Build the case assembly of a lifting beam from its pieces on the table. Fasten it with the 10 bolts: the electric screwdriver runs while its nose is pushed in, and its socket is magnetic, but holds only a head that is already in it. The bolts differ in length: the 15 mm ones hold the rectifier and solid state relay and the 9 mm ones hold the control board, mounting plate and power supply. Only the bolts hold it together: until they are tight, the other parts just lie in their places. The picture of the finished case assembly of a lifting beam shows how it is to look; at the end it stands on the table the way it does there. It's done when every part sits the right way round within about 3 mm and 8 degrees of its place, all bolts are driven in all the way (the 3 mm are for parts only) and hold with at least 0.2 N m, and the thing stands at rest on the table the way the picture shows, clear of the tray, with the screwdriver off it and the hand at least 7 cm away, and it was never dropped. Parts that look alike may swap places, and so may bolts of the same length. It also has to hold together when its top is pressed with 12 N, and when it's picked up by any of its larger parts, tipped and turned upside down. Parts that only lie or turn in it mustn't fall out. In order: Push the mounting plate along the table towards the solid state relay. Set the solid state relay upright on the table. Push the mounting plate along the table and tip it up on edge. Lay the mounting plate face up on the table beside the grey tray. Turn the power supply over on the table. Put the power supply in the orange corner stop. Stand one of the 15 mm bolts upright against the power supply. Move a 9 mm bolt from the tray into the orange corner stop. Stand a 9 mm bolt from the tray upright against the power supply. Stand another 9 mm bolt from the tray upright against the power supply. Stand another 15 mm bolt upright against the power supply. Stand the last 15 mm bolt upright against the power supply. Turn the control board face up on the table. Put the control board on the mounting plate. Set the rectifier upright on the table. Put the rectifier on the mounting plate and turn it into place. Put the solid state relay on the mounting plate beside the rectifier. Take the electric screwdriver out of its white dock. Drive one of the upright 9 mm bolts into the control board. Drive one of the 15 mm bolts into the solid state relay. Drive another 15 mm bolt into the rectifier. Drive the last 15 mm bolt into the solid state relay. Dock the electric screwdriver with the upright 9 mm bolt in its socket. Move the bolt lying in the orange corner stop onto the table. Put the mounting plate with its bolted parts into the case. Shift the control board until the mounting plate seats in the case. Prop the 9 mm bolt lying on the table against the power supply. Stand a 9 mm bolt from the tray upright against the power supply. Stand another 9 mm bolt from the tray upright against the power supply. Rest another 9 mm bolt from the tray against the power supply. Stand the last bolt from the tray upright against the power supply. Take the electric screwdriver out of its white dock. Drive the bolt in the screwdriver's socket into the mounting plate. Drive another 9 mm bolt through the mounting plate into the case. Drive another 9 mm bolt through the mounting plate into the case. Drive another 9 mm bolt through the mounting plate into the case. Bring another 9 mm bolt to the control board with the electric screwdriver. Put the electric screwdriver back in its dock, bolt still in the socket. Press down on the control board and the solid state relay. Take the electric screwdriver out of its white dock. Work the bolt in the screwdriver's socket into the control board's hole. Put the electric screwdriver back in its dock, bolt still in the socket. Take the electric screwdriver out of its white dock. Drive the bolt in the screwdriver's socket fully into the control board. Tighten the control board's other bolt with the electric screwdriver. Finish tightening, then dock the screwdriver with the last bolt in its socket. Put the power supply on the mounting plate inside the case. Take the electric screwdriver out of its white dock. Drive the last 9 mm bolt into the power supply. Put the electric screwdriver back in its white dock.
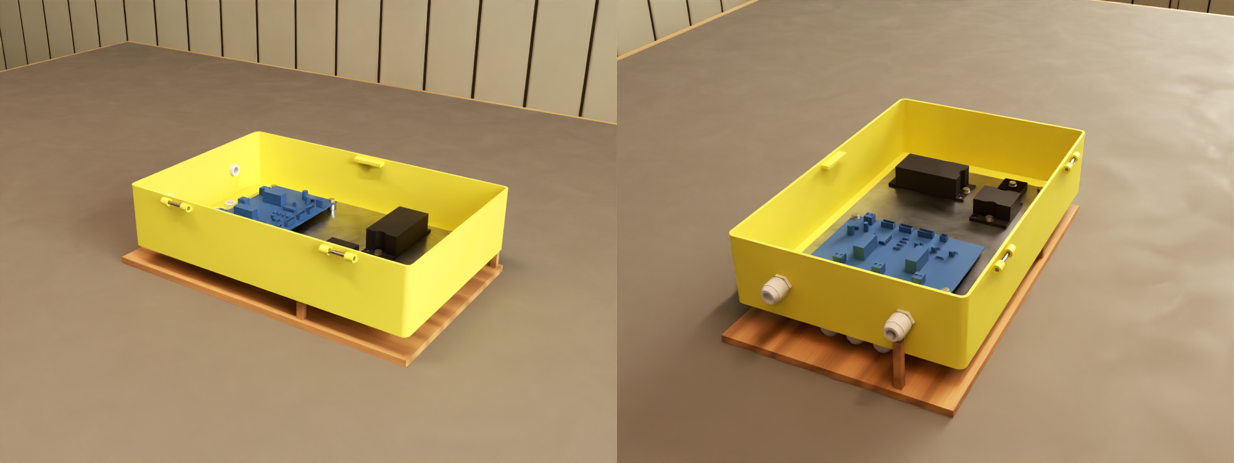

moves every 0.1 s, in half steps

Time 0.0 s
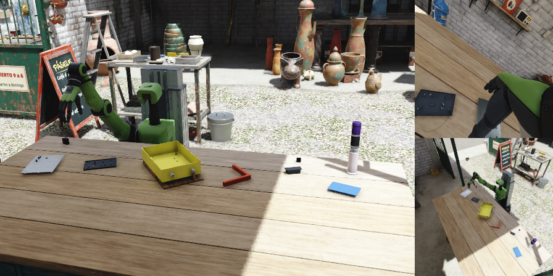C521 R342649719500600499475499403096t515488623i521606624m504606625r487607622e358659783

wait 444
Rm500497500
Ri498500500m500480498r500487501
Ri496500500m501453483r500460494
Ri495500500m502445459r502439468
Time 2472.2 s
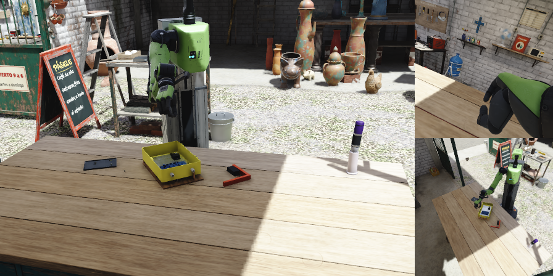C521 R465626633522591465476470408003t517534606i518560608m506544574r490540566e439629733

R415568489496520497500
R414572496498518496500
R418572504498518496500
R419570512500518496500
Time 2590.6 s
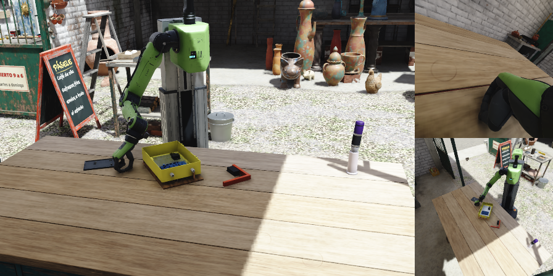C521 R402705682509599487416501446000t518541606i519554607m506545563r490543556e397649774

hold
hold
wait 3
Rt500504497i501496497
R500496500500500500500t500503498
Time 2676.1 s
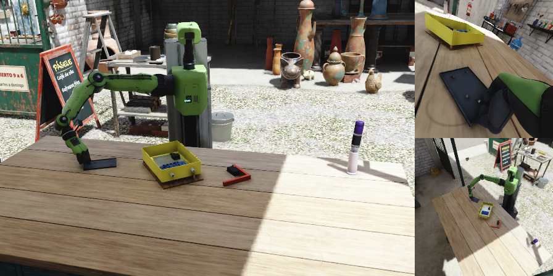C521 R354702702513599509564499423003t518534606i518560608m506543574r490540566e358621771

hold
hold
R499500498
hold
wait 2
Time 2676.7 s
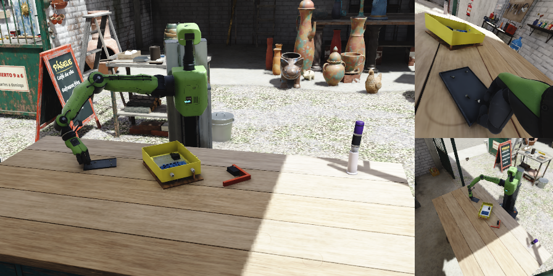C521 R354702701513599509564499423003t518534606i518560608m506543574r490540566e358622770

hold
hold
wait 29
R503500501
R508500503500498500500
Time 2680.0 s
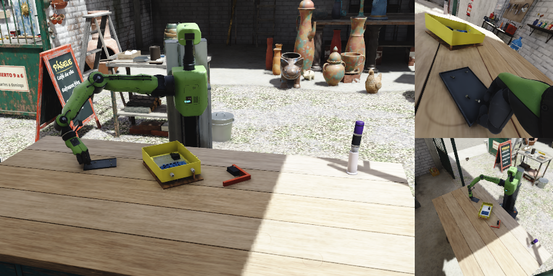C521 R354702702513599509564499423003t518534606i518560608m506543574r490540566e358622770

R511500504499496498500
R512504506
R511508504501498497500
R510508502502498499500
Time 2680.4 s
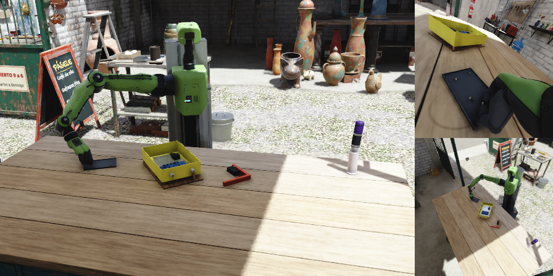C521 R356703702514599509565498424003t518534606i518560608m506543574r490540566e358621771

R512508501
R512508503499498498500
R510508502499498498500
R505508502
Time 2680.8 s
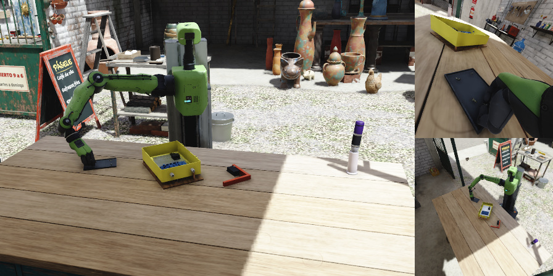C521 R358705703514599509566497425003t518534606i518560608m506543574r490540566e358622771

R502508499501502502500
R500508500
R501510502
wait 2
Rt500499502
hold
Rt499499502
Rt500500501
Rt500503499i500497499m500500498r500500499
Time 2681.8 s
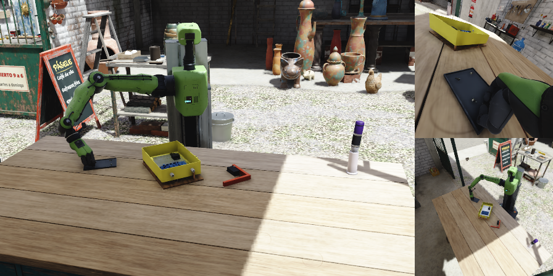C521 R358705703513599509566498425003t518534605i518560607m506543574r490540566e358622771

Rt500505498i501495498m500500497r500500497
Rt500505498m500500497
Rm500500497r500500497
Rt500502500i500498500m500500497r500500497
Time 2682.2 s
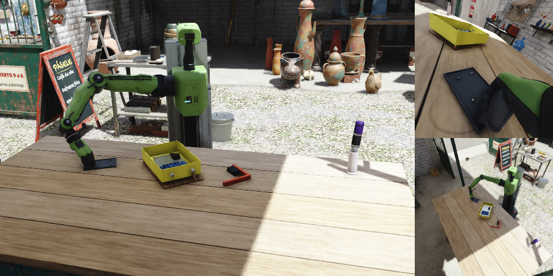C521 R358706703513599509566498425000t518539603i519555605m507543571r490540563e358622771

Rt500502501m500500497
Rm500500497r500500497
Rt500502501i500498501m500500497
Ri500498500m500500497r500501497
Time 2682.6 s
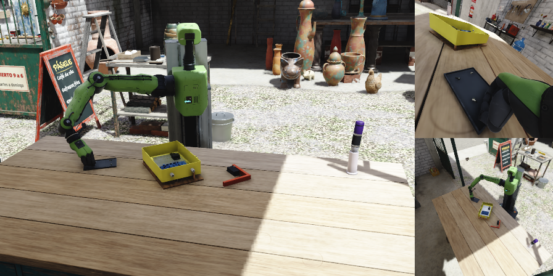C521 R358706703513599509566498425000t518540603i519554605m507544567r490540559e358622771

Rt500502500i500497500m500500497
Rt500503499r500501498
Rm500501498r500501498
hold
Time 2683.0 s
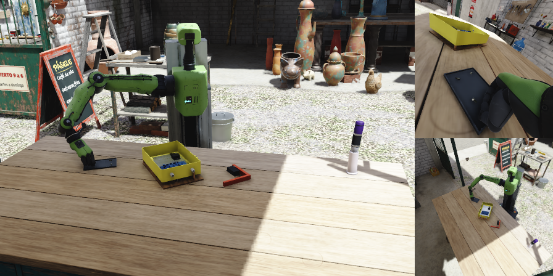C521 R358706703513599509566498425000t518540604i519554606m507544563r490542556e358622771

Rm500501499r500501499
R499506503r500501500
R499504503
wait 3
R499502503i500497499
R499502503500500500500
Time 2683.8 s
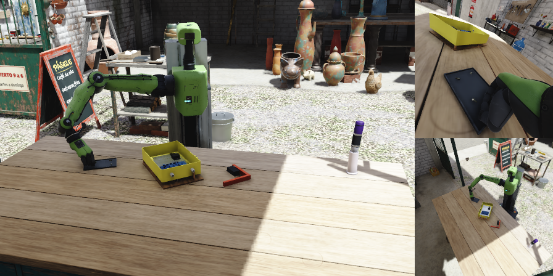C521 R358705703513599509566498425000t518540604i519554606m507545563r490543556e358622771

Ri501496499
R500502500t501504499
hold
R500502500
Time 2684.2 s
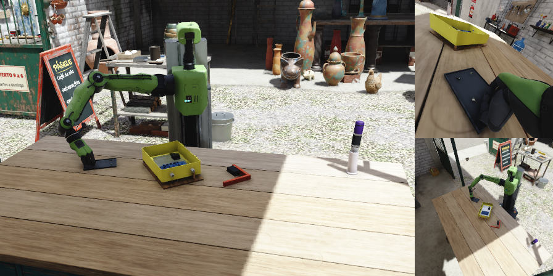C521 R358705703513599509566498425000t518540605i520554607m507545563r490543556e358622771

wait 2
R500500500
hold
Rt500505498i500496498
R500498500502498499500
R500496500
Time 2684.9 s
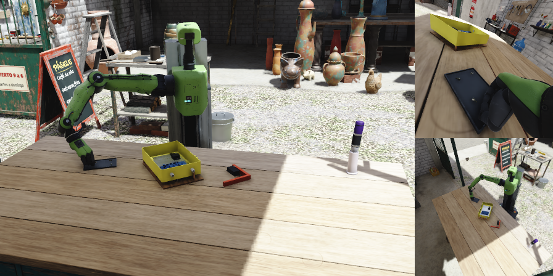C521 R358705703514599510566498425000t518541605i519554607m507545563r490543556e358622771

R500494500499498498500i501495498
R502492499
Ri501495497
Rt501505497
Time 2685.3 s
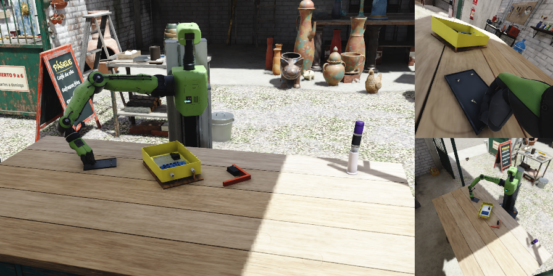C521 R358704703515598509567497426000t518541606i519553607m507545563r490543556e358622771

hold
hold
hold
R501498502i501496498
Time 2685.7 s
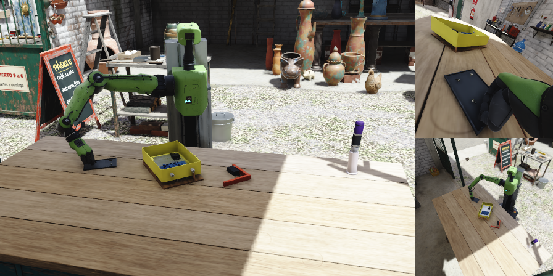C521 R358704703515598509567497426000t518541605i519553607m507545563r490543556e358622771

R500494500502498499500t501504498i501497498
R500492500
R500492500t500503498
R500492500500498500500i500498499m500500501
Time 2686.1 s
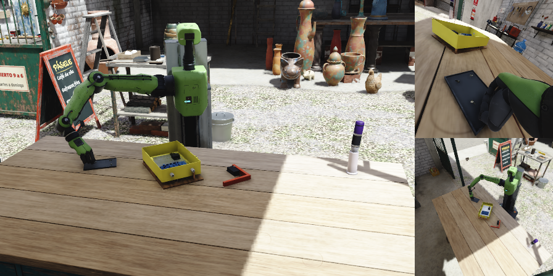C521 R358703703515598510567498426000t518541605i519553607m507545563r490543556e358621770

Rr500500501
Rm500500502
Rt500502499
Rr500499501
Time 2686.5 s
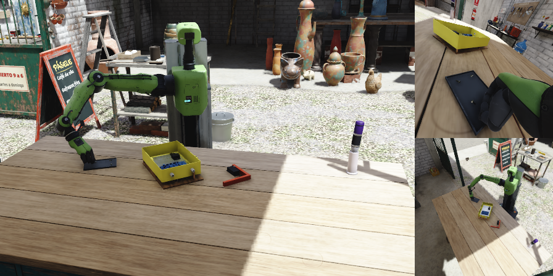C521 R358703703515598511568498427000t518541605i519554607m507545565r490543557e358621770

hold
Rm500500501
Rr500500501
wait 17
Rt501502499
hold
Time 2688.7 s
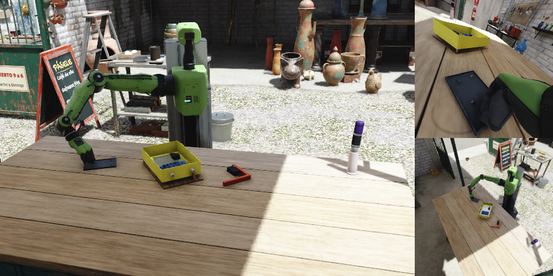C521 R358702703515598511568498427000t518541605i519554607m507545566r490542558e358621770

hold
hold
hold
hold
Rt500502499
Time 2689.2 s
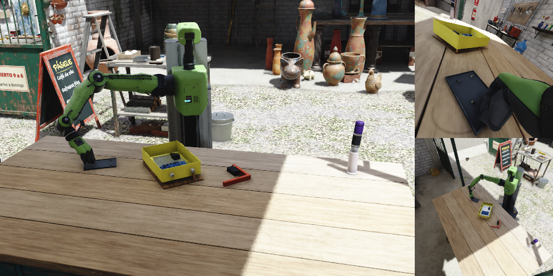C521 R358702703515598511568498427000t518541605i519554607m507545566r490542558e358621770

hold
hold
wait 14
R500498500
R500488500
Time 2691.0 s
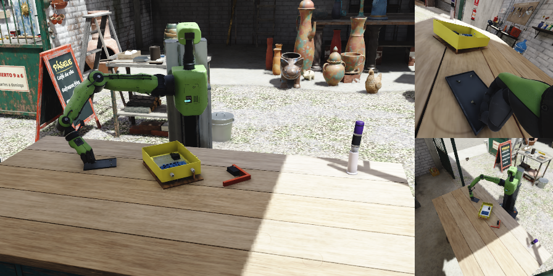C521 R358702703515598511568498427000t518541605i519554607m507545566r490542558e358621770

R500474500e500478500
R502460499e500462500
R503448501e500448500
R503440501e498438501
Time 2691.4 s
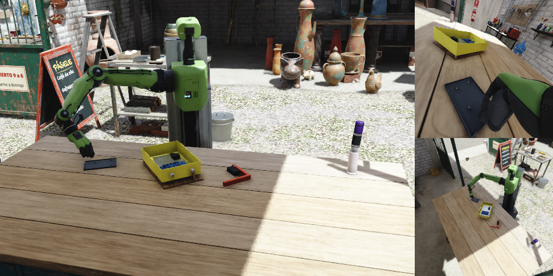C521 R358693703515598511568497427000t518541605i519554607m507545566r490542558e359614770

R501434502e498430501
R501430502e498424501
R501430502e496418502
R502436504e497416504
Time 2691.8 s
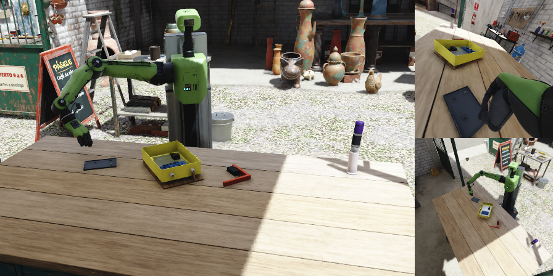C521 R358679702517598511569497428000t518541605i519554607m507545566r490542558e359603770

R501444506e495418504
R501454506e495424504
R503466505e494434505
R503482505e495452504
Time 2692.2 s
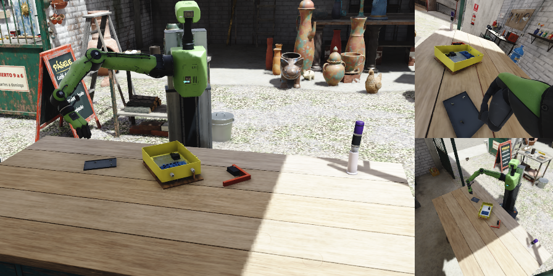C521 R358671702516598511569497427000t518541605i519554607m507545566r490542558e359593770

Re495470504
hold
hold
hold
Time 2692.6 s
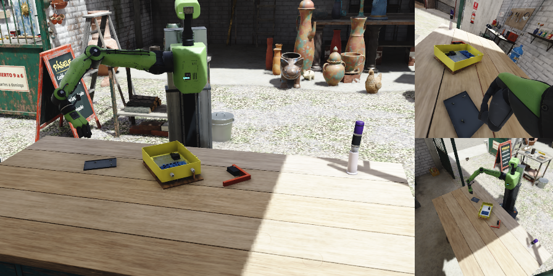C521 R358671703515598511568498427000t518541605i519554607m507545566r490542558e358589770

hold
hold
R500492500
R500482500e498482501
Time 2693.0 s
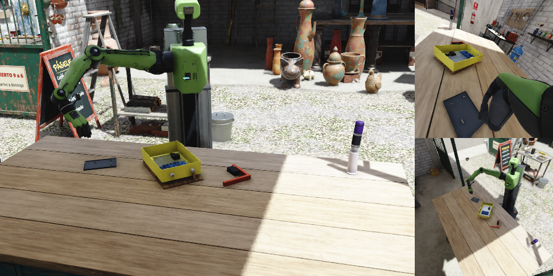C521 R358670703515598511568497427000t518541605i519554607m507545566r490542558e358589770

R502468499e498466501
R503456501e498452501
R502446504e498444501
R501436502e498434501
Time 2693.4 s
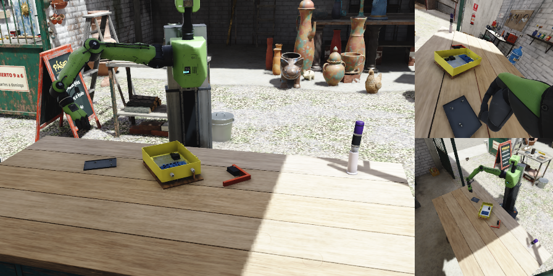C521 R358662703515598511568497427000t518541605i519554607m507545566r490542558e359581770

R500432500e498426501
R501430502e498420501
R502432504e497416504
R503436505e495414504
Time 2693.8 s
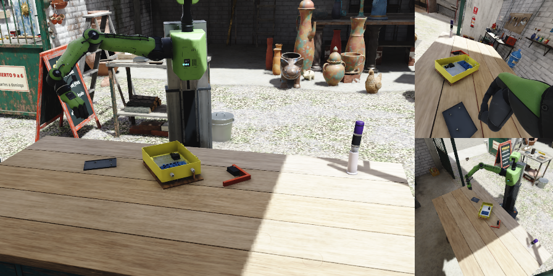C521 R358646702517598511569497428000t518541605i519554607m507545566r490542558e359570770

R503446505e495418504
R503458505e495426504
R503472505e494440505
Re494458505
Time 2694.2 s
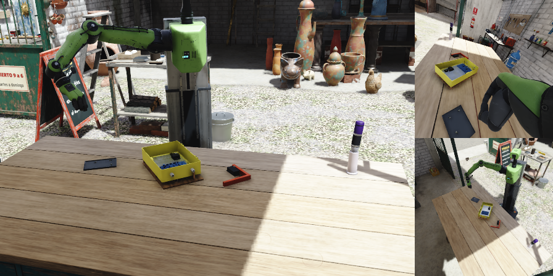C521 R358638702516598511569497427000t518541605i519554607m507545566r490542558e359560770

hold
hold
hold
hold
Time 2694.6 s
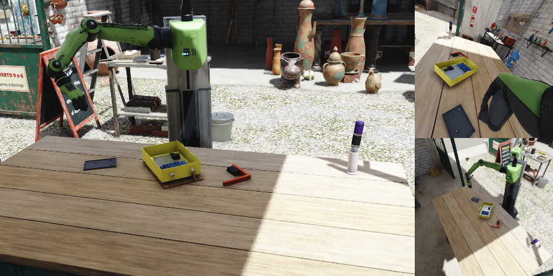C521 R358639703515598511568497427000t518541605i519554607m507545566r490542558e358558770

hold
hold
R503498501 B500500504
R511498495498498501500 B500500511
R524496489499496503500 B500500521
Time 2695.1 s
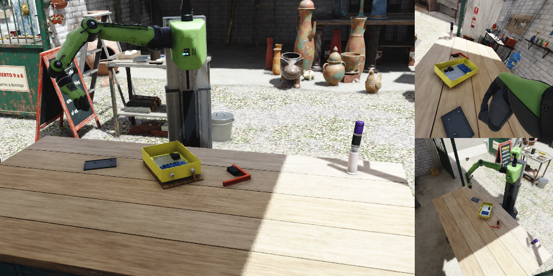C521 R362638700515598510570497429000t518541605i519554607m507545566r490542558e359557769

R537492485500494504500 B500500530
R545492483500494504500 B500500539
R546492485498494505500 B500500548
R543492488498494505500 B500500555
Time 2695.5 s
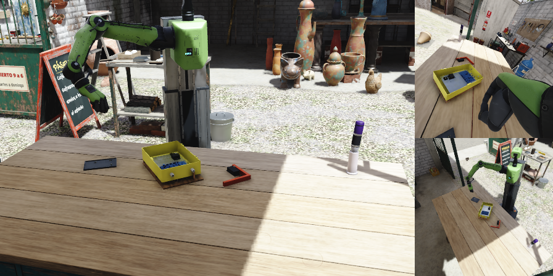C521 R387637686510599512581499441000t518541605i519554607m507545566r490542558e370553755

R541492494497494504500 B500500562
R538494495499496503500 B500500567
R532494498499496503500 B500500573
R529494500499496503500 B500500578
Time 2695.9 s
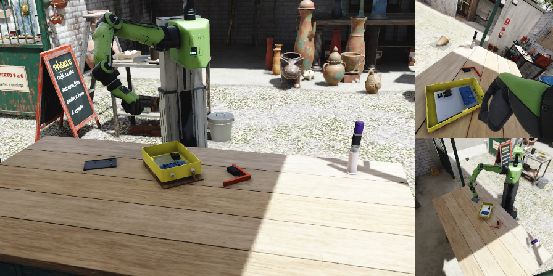C521 R425636673505599513592501461000t518541605i519554607m507545566r490542558e390550736

R525494501498496501500 B500500582
R523494502498496501500 B500500584
R517494503 B500500586
R512496503498498501500 B500500587
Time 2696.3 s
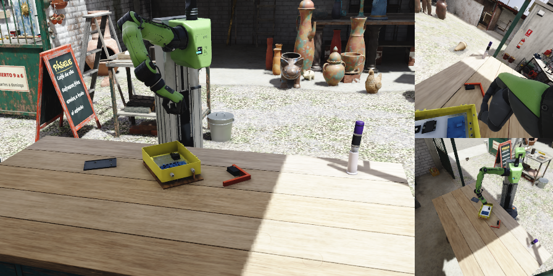C521 R469635668500599512599501487000t518541605i519554607m507545566r490542558e418548719

R508498503 B500500586
B500500585
R497500499 B500500583
R494500496 B500500580
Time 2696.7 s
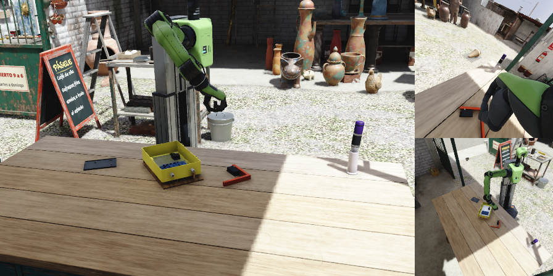C521 R510635673497599511599501512000t518541605i519554607m507545566r490542558e448547710

R489502496502502499500 B500500575
R486502493502504499500 B500500570
R483504488502504499500 B500500564
R482504484502504499500 B500500557
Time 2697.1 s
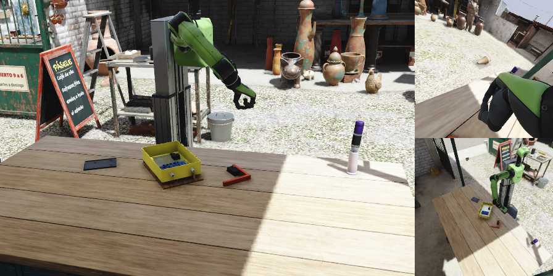C521 R535635680496599512596501527000t518541606i519554607m507545566r490542558e472549707

R478504482504504498500 B500500550
R475504479504506498500 B500500542
R472506473504506498500 B500500534
R471508472504506498500 B500500525
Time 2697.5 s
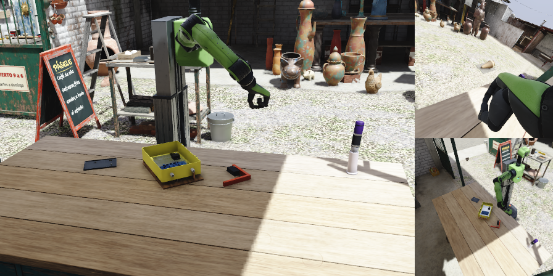C521 R551637685496599514593499536000t518541606i519554607m507545566r490542558e485552707

R468508469504506498500 B500500516
R467506467504506500500
R467506467504506500500
R473506475503506501500
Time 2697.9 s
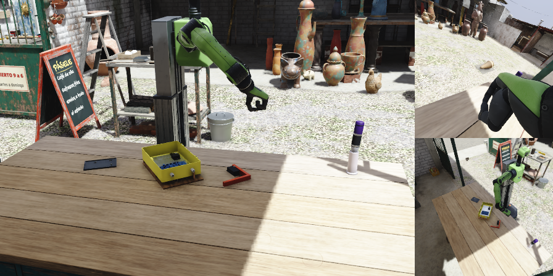C521 R547638680496598517594497534000t518541606i519554607m507545566r490542558e485556706

R482504484
R492500493
R499498498500500500500
hold
hold
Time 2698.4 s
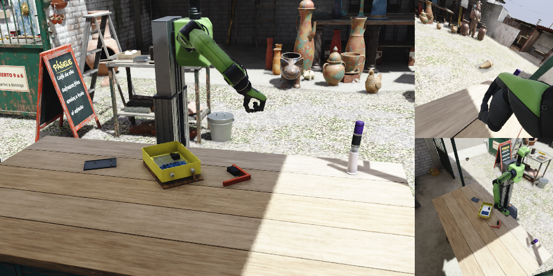C521 R545638678496598518595497533000t518541606i519554607m507545566r490542558e484557705

hold
hold
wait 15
Rt499502499
hold
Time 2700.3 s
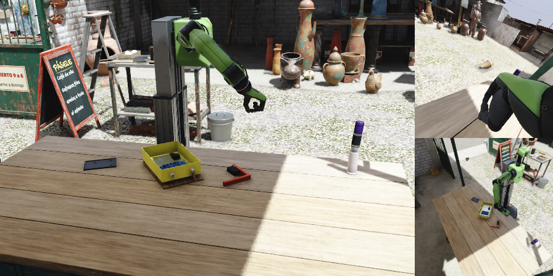C521 R545638678496598518595498533000t518541605i519554607m507545566r490542558e484557705

hold
Rt500502499
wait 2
R500500496499502498500
R503500483496508495500
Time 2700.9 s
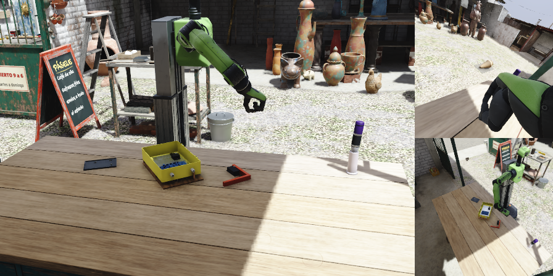C521 R545638678497598518595497532000t517541605i519554607m507545566r490542558e483557705

R503498470493516490500
R505496458491524486500
R502496448489528485500
R502494444488530484500
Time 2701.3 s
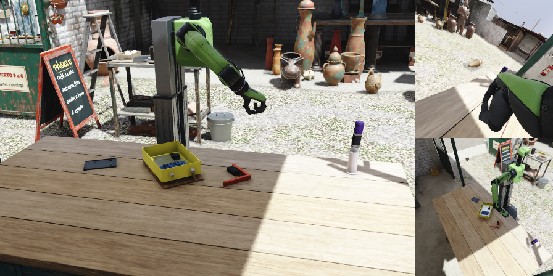C521 R547638670507599511598491518000t517541605i519554607m507545566r490542558e478559705

R500494440488532484500
R498494439488532484500
R494496441490532483500
R492496442490532483500
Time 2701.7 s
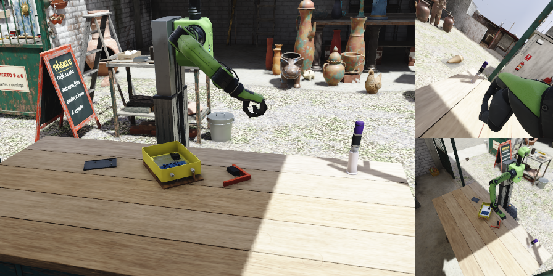C521 R547637657520598501598480497000t517541605i519554607m507545566r490542558e472563704

R490496441490534483500
R486496442492534484500t501503499
R483500446492534484500
R481500447492534484500
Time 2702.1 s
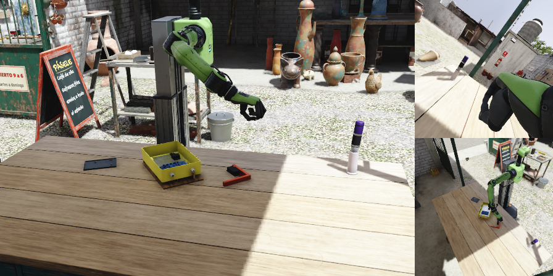C521 R545636644531595489591468475000t517541606i519554607m507545566r490542558e465568704

R480500448493534486500
R478500449495536485500
R474504450495536485500
R471508452496536486500
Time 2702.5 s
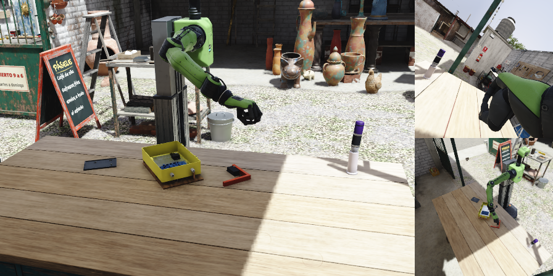C521 R541636633537590477578457455000t518541606i519554607m507545566r490542558e460575705

R470510455498536486500
R469512457498536486500
R469514462498536487500
R466516465500536487500
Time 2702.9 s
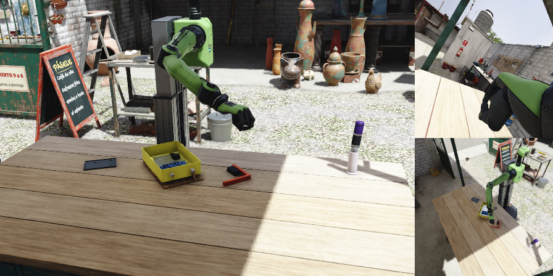C521 R534638624538586467560450437000t518541606i519554607m507545566r490542558e457582706

R465518468500536487500
R464522471501536488500
R466524474501536488500
R466526480503536488500
